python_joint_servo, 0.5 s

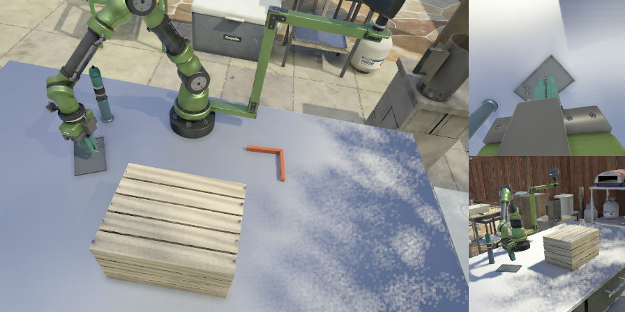R joints 55 24 5 112 -7 57 -154, 255 -266 68, 6 15 -99, 99 -13 4, 6. Camera 820 168 840, -64 1 -77, -13 98 12
arm.servo_j([0.964, 0.422, 0.090, 1.957, -0.123, 0.997, -2.692])
arm.gripper.move(0.006)

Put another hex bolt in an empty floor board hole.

arm.servo_j([0.928, 0.433, 0.052, 1.833, 0.009, 1.282, -2.325])
arm.gripper.move(0.000)
